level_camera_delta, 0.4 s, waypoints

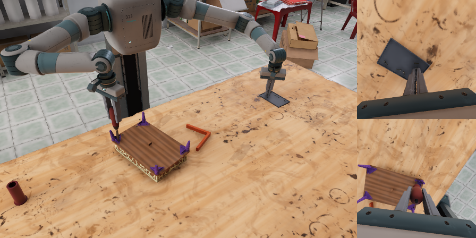R -267 727 941, 1 100 2, -81 -1 59, 35. L 519 905 1404, 4 98 17, -98 0 20, 4. Base. Camera 1684, 0 62 79, 100 0 0

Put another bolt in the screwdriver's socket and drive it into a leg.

R500504500500500500465 L502501505484500504503 B500500500
